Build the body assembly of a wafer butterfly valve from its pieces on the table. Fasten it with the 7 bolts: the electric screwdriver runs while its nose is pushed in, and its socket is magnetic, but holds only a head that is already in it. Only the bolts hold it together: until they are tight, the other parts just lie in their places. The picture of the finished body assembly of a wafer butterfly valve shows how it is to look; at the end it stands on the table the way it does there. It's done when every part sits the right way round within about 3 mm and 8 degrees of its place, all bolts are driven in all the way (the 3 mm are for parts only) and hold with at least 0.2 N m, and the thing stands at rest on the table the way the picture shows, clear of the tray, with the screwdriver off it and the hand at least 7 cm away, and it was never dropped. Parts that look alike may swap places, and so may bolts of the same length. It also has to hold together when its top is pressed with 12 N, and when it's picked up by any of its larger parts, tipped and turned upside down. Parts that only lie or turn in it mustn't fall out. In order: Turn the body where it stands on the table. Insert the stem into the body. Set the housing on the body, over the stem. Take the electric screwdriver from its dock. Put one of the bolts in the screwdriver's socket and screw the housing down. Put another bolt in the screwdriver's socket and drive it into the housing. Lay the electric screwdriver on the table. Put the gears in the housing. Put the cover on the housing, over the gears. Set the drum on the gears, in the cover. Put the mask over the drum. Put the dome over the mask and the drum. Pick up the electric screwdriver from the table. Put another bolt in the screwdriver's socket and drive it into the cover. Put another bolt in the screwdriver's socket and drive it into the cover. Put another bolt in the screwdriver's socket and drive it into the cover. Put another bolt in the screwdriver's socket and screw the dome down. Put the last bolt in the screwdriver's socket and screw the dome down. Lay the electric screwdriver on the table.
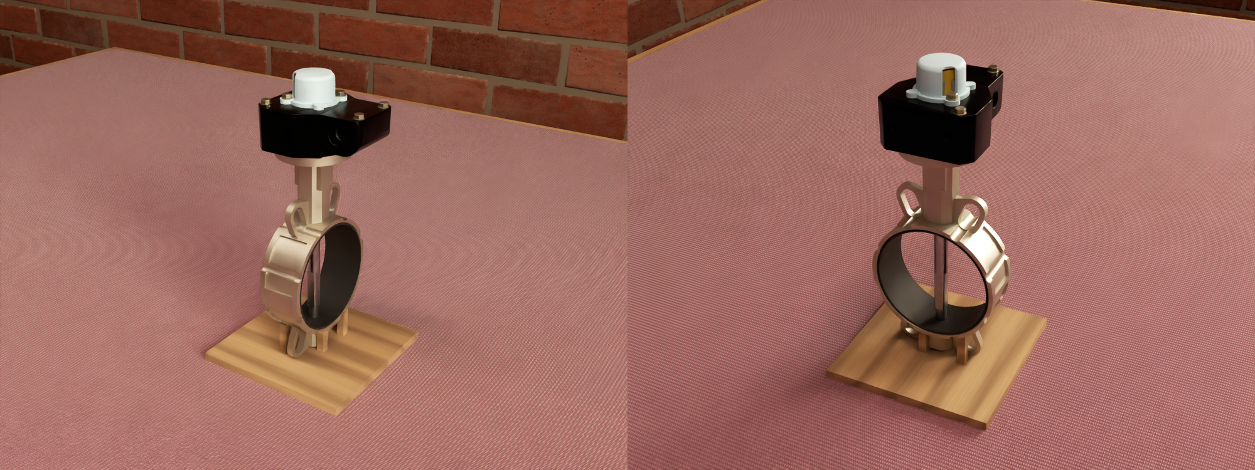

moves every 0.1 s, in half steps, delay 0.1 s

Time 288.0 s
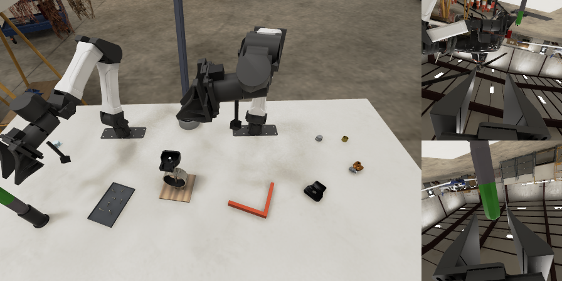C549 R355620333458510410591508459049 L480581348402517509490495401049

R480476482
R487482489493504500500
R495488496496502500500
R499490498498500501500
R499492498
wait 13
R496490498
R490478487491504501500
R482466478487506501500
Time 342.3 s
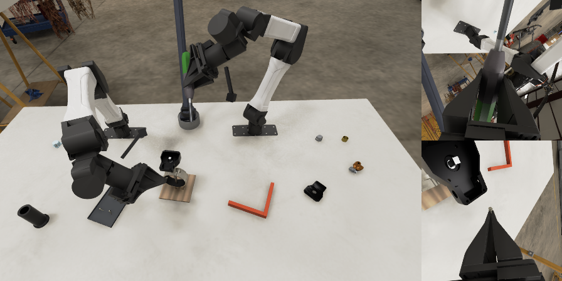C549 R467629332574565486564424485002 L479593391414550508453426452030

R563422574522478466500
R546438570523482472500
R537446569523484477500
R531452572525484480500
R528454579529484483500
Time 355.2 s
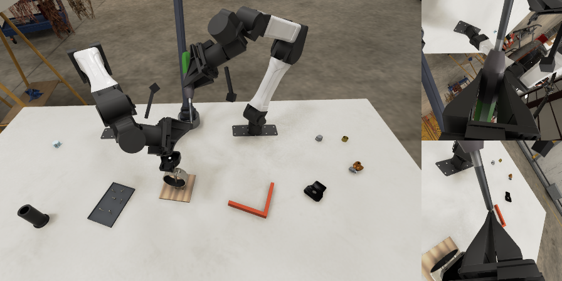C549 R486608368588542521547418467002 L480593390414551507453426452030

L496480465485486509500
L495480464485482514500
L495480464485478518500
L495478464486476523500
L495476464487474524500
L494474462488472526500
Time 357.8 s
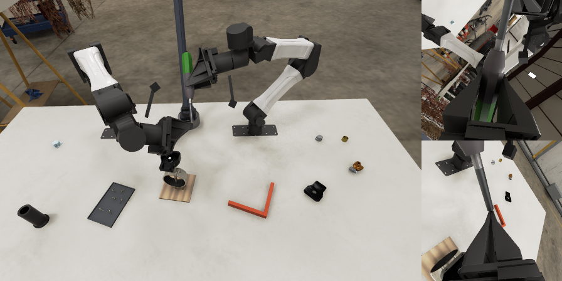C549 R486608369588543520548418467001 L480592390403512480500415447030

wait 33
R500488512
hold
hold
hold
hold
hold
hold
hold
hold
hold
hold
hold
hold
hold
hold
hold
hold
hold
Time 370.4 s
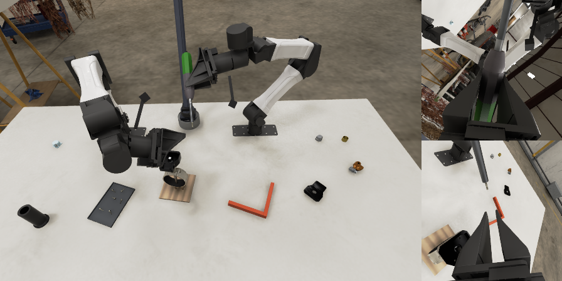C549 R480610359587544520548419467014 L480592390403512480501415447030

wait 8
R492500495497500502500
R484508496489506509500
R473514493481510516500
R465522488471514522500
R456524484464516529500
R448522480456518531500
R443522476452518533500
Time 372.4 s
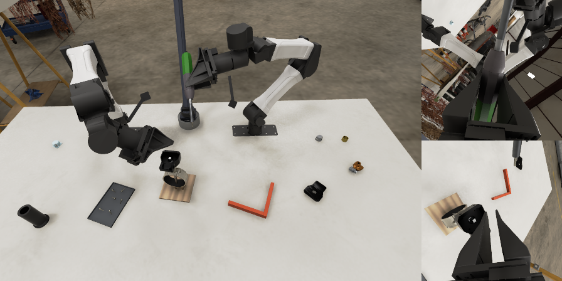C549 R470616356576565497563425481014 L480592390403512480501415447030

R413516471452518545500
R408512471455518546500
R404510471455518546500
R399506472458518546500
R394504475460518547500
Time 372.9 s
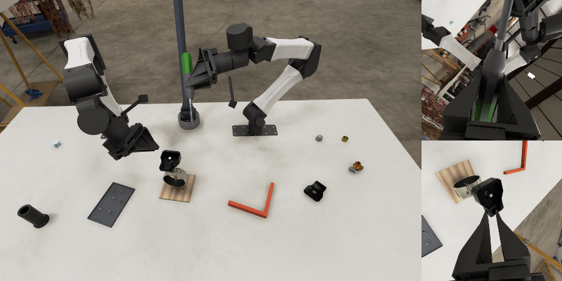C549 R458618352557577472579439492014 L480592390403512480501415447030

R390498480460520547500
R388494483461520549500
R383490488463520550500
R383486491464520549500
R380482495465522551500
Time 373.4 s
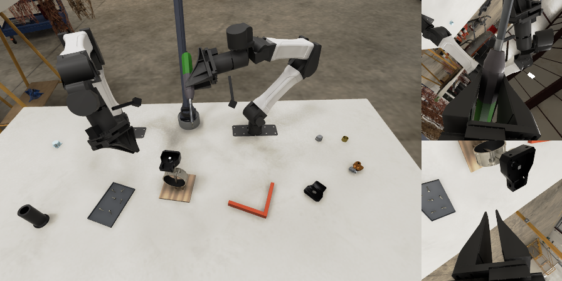C549 R443617350535580451590457495014 L480592390403512480501415447030

R376480499468522552500
R375476505470524551500
R373472510470524551500
R374468515472524551500
R381468520475524548500
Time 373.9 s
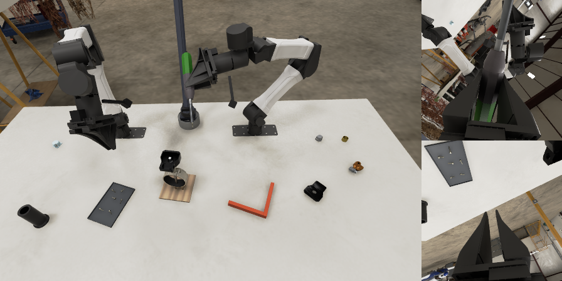C549 R425613350509574434597479490014 L480592390403512480501415447030

R391468521479522543500
R406474521482520536500
R422482521488518531500
R439486518491514524500
R453490514493510520500
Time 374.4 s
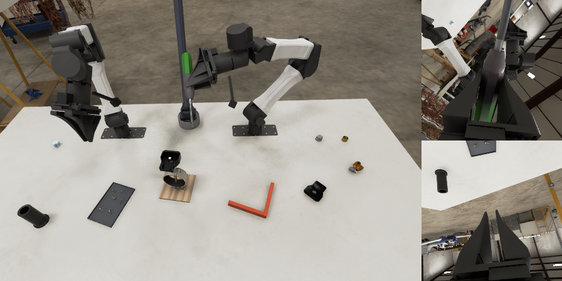C549 R411607353489565425598495481014 L480592390403512480501415447030

R463496513
hold
hold
hold
R484506505501504506500
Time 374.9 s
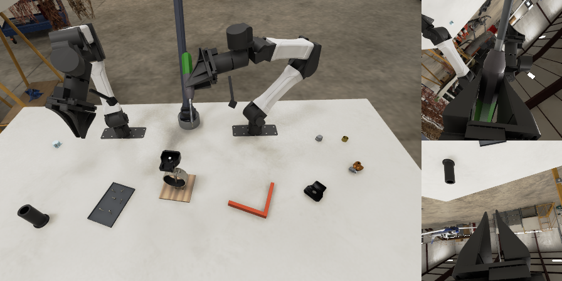C549 R406605355481561423597501478014 L480592390403512480501415447030

hold
hold
hold
hold
hold
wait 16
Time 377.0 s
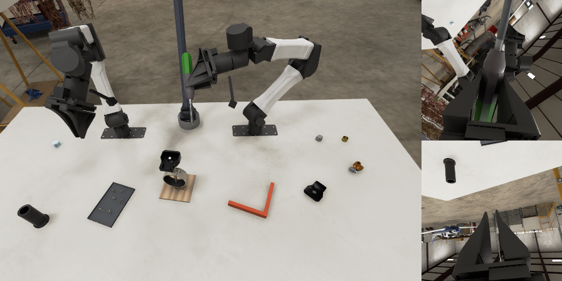C549 R405605355481561423597502477014 L480592390403512480501415447030

hold
hold
hold
hold
hold
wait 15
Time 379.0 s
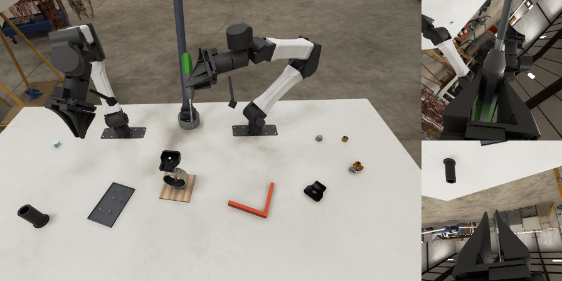C549 R405605355481561423597502477014 L480592390403512480501415447030

hold
hold
hold
hold
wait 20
R494504501500500504495 L499426498488500526500
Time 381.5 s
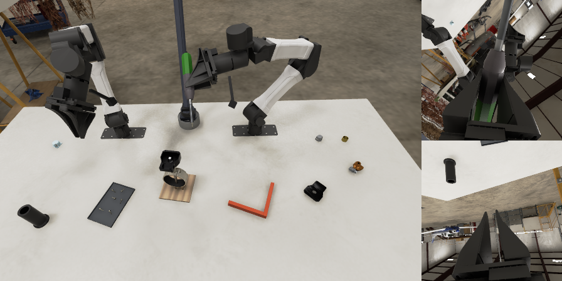C549 R405605355481561423597502477014 L480592390403512480500415447030

R514506492499490505500 L494396494489502532500
R531508482499480510497 L487366487495504538500
R538510477499472517500 L471348471504506542500
R541510475499466526497 L457330456513508546500
R543514474501460532500 L445330442520510546500
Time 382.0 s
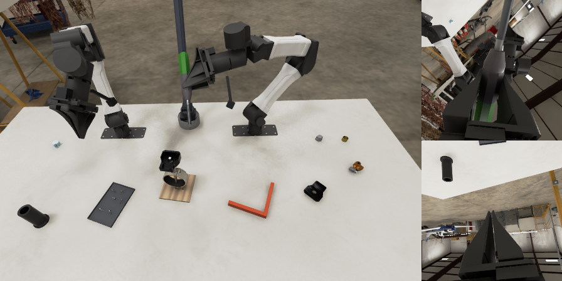C549 R408605354484560422599505484000 L477590386403512479502419442030

R544518476500456535500 L438342435526514543500
R547518477499454538500 L438360432530518538500
R548518478498454539500 L443376432533522536500
R550516479496454540500 L452388435534524533500
R550514479494454541500 L462396441535526531500
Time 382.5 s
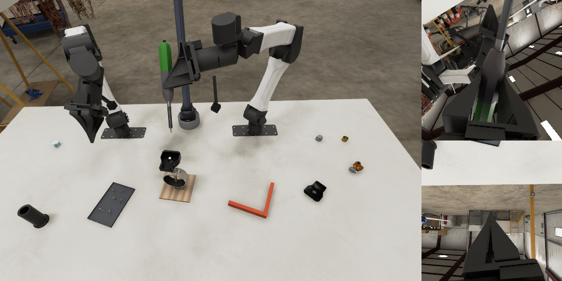C549 R416607352493559419597522508000 L467579370402508482509436423030

R547514481494454541500 L471404447534526529500
R547512481492454542500 L480412451533528527500
R546512484492454542500 L489422455533528524500
R549510485492454542500 L498434457532528523500
R550510486491456543500 L504448460530528519500
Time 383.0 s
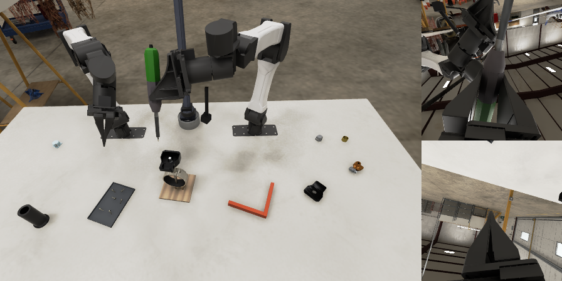C549 R424609350503556417588539529000 L463576357401506491506461408030

R549510489490456541500 L507468468525526515500
R549510492488456542500 L505502476521522511500
R547510493488456542500 L502524487513518511500
R547508493486456543500 L500524496503514510500
R548506495485458541500 L500516504494512510500
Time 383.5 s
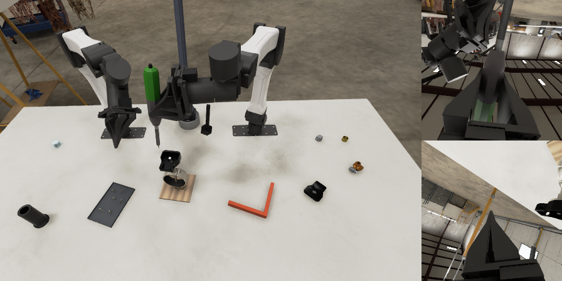C549 R432610350512555417568556547000 L463581349400504500499485401030

R549506496483458542500 L506490515487508513500
R547506497483458542500 L511460519479506515500
R547506500483458542500 L513450518
R547504500482458544500 L512446516
R548504502481458542500 L507446512477502512500
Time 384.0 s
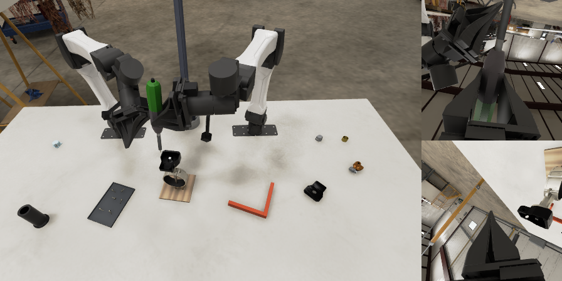C549 R441611351523552418539573557000 L463588349400504504495491401030

R549504504479458543500 L505448509478502511500
R549504504478460541500
R548500506475460540500
R546490510473460537500
R540482513472460535500
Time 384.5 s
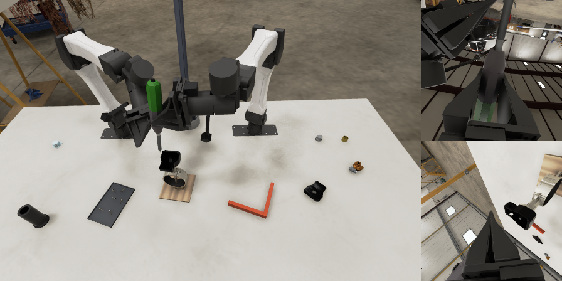C549 R449612353531550419509583555000 L463588349400504504495490401030

R541482515469460535500
R542482517468460533500
R545484517468460533500
R550490517468462533500
R555502514468462536500
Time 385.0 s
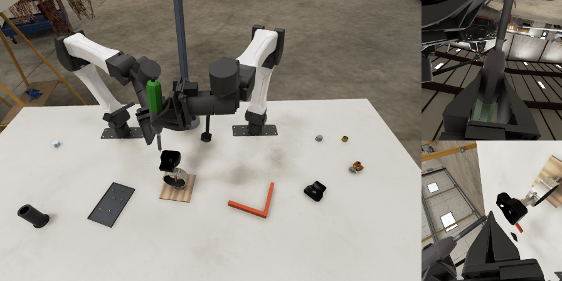C549 R457611356540546421481589543000 L463588349400504504495490401030

R556514511469466535500
R552520509469470530500
R544526504473476525500
R533532501478482518500
R522534498
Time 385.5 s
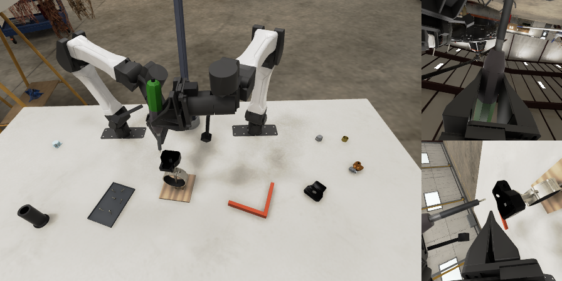C549 R464614359547543423462589526000 L463588349400504504495490401030

R515532498488494507500
R512528500
R509520499495498503500
hold
R503502501497500499500
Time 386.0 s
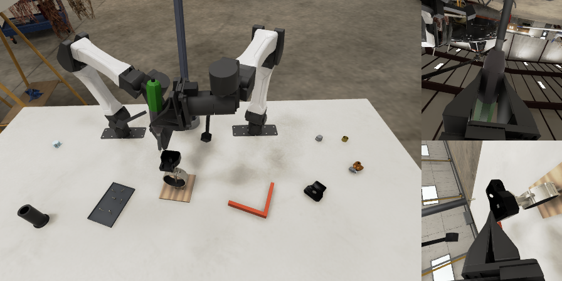C549 R466619359548541423456588520000 L463588349400504504495490401030

R502496499499500498500
R500496500499500498500
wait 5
L505456516477504512500
L507464519473506514500
L510476517473504514500
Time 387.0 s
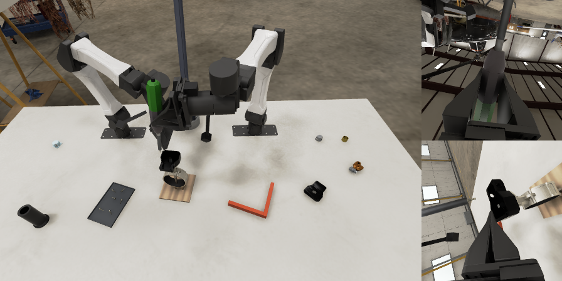C549 R466619358549541423457588520000 L463588349400504504495490401030

L514486512472502512500
L515484510475502513500
L513472511
L513460511473502514500
L512450512
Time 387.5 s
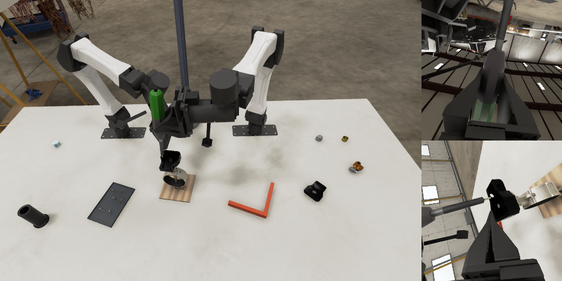C549 R466619358549541423457588520000 L463595349400504505495491401030

L506446510477502512500
L502446508478502511500
L501448506
hold
hold
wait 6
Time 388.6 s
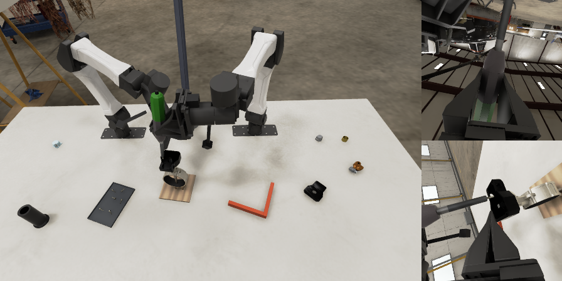C549 R466619358549541423457588520000 L463596349400504504495491401030

hold
hold
hold
hold
hold
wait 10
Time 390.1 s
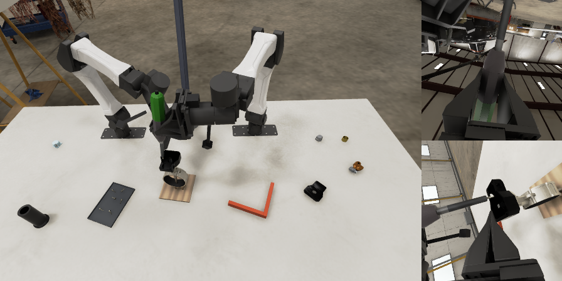C549 R466619358549541423457588520000 L463596349400504504495491401030

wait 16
R501498502
R500502504496502498500
R500508507 L502450503480502510500
R500512507
R500518507 L503452505
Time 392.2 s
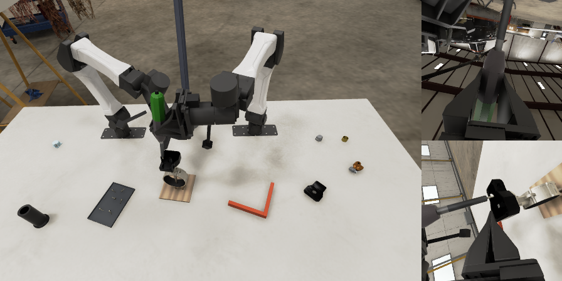C549 R466619358549540423457588519000 L463596349400504504495491401030

R498518504 L502462508477504512500
R498516504 L502474511474506511500
R498516504500500500500 L502480511
R498520504501500502500 L502486511477506512500
R496526505503500505500 L503484510
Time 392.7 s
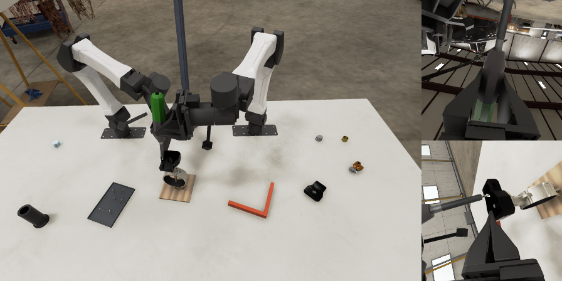C549 R466621359549540422457588519000 L463597349400504505495489401030

R495534508505498509500 L502474508478504511500
R492544510507498512500 L502468508
R491556512510498517500 L501460506
R488570514513496522500 L500454504480502510500
R484578516515496526500 L502450503
R483580515
R483578515515496526500
R482574513517496525500
R484572512
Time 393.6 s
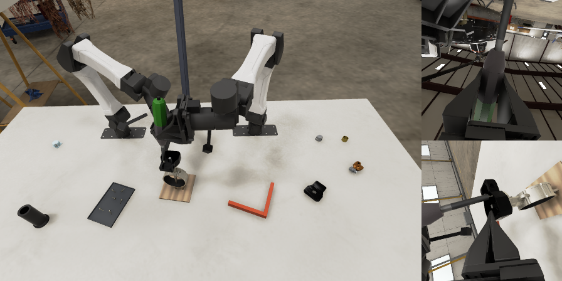C549 R466623360549541423457588520000 L463600349400504505495489401030

hold
hold
hold
hold
hold
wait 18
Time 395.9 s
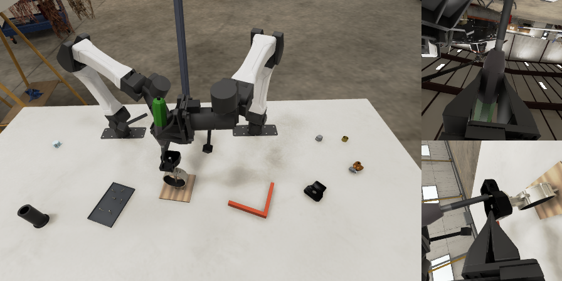C549 R466623359549541423457588520000 L463600349400504505495489401030

hold
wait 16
L499454503481500511500
L496460505
L493466504
L495468503
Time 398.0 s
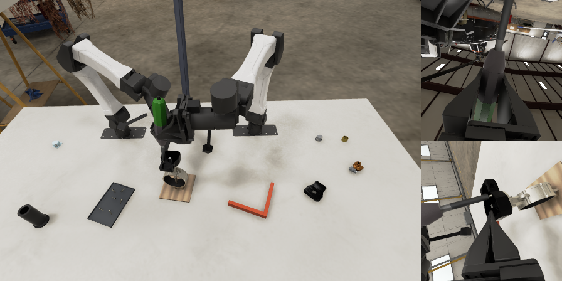C549 R466623359549541423457588520000 L463600349400504505494489401030

L498472504
L498472504
L498472504485500509500
L498474504486500508500
L498480504490500506500
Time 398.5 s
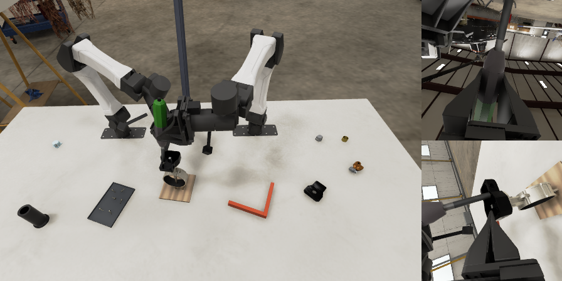C549 R466623359549541423457588520000 L463601349400503505495488401030

L498488504493500504500
L498492504495500503500
hold
hold
hold
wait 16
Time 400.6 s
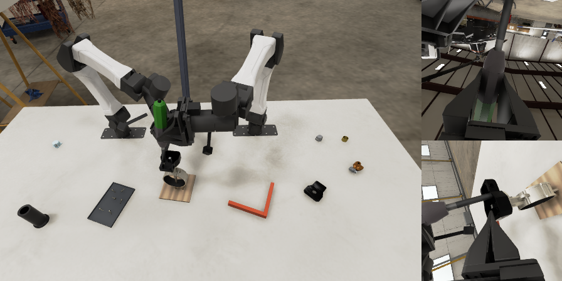C549 R466623359549541423457588520000 L463602350400504505495489401030

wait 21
L496484505495500503500
L495480508497500499500
L495476508
L496474505
L497472502496498500500
L497472499494498501500
L498468504490502503500
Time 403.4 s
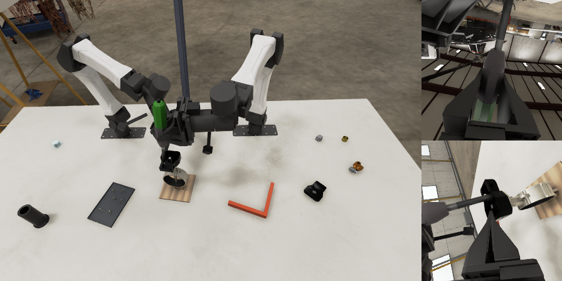C549 R466623359549541423457588520000 L462603350400505504495491401030

L496466512491506505500
L499468514493508504500
L504468511
L507468508495506503500
L509468504493504504500
L507466503
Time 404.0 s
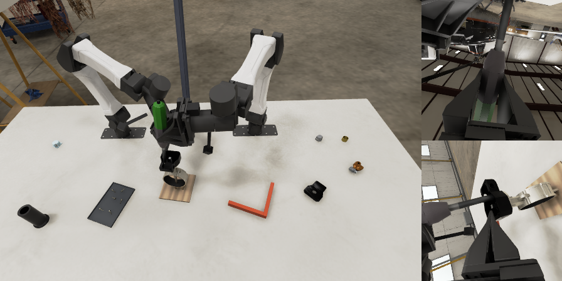C549 R466623359549541423457588520000 L463603349400505504495491401030

L505466504491504505500
L505464504
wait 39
L504466502
L497476499495502503500
L490490494497500499500
L487494494500498496500
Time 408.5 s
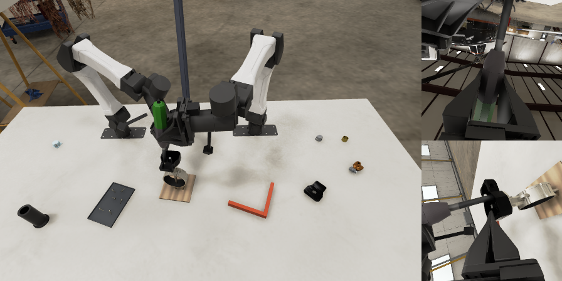C549 R466623359549541423457588520000 L463603349400506505495490401030

L484496493500498493500
L485500490501498490500
L485500490503498489500
L485498490502498487500
L486500492503498486500
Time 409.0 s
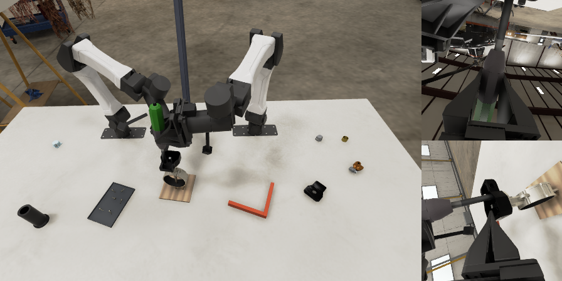C549 R466623359549541423457588520000 L461604349401509505495492400030

L485502490503498486500
L488502491503498486500
L489504490
L489506490504498491500
L494516490506498490500
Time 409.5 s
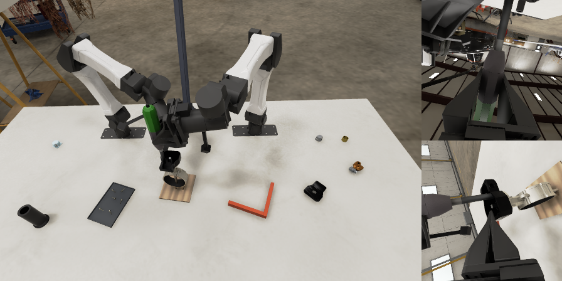C549 R466623359549541423457588520000 L459604348401516505494495400030

L497530490511496487500
L498544492515496486500
L501560495519494482500
L505584497524492478500
L509608499530492475500
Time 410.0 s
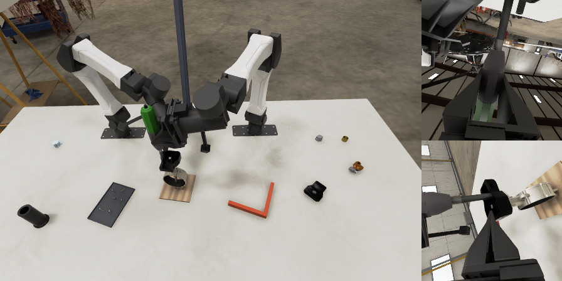C549 R466623359549541423457588520000 L459605348402517505494496400030

L511622503535490472500
L515636505540490469500
L519648508544488464500
L521658511547488462500
L522660510549488461500
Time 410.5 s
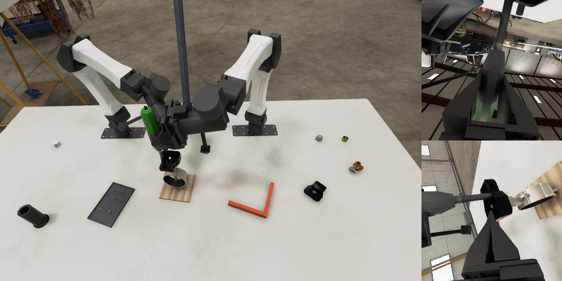C549 R466623359549541423457588520000 L458606348402518505494497400030

L523662512
hold
hold
hold
L521660511
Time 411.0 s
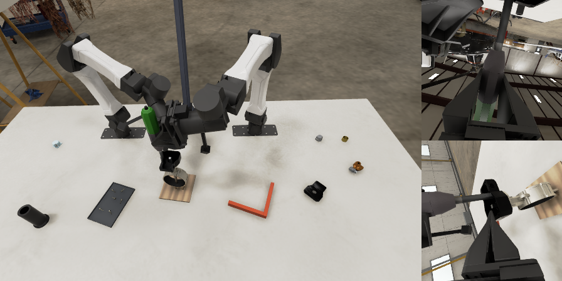C549 R466623359549541423457588520000 L459606348402518505494497400030

hold
L521660511
hold
hold
L521660511
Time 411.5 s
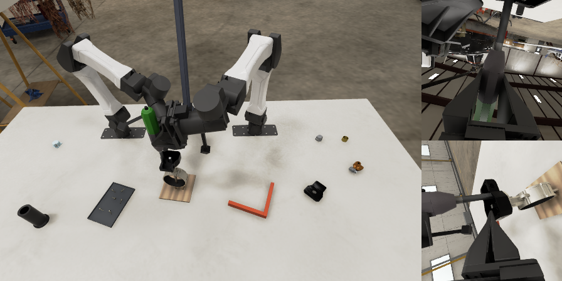C549 R466623359549541423457588520000 L459607348402518505494497400030

hold
hold
L521660511
hold
L522660510
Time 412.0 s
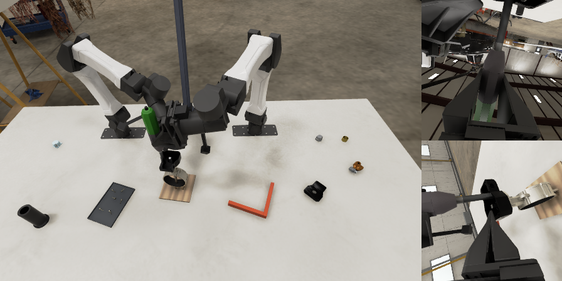C549 R466623359549541423457588520000 L459607348402518505494497400030

hold
hold
hold
L521660511
hold
